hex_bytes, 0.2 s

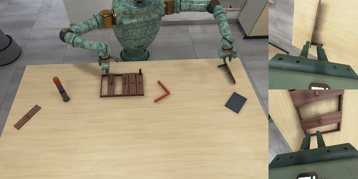R -201 1070 910, 0 100 0, 4 0 -100, 22. L 663 1079 1012, 35 94 3, -93 35 -8, 26. Base. Camera 1190, -1 82 58, 100 1 0

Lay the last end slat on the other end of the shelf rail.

800800800800800800CDD7E77EE88C800800800C29800800800
